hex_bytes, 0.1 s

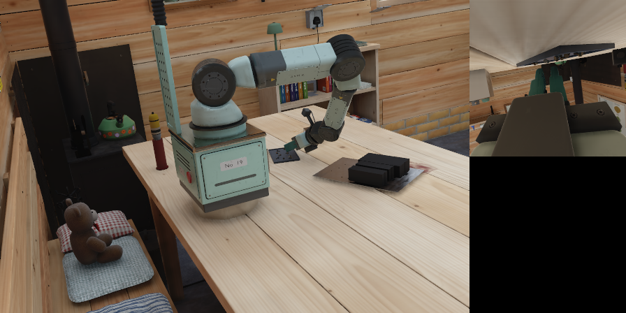R 138 587 1736, -59 46 67, -75 0 -66, 12. Camera 622, -4 33 94, 99 11 0

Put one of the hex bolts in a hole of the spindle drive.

8107FA820800800800DFD
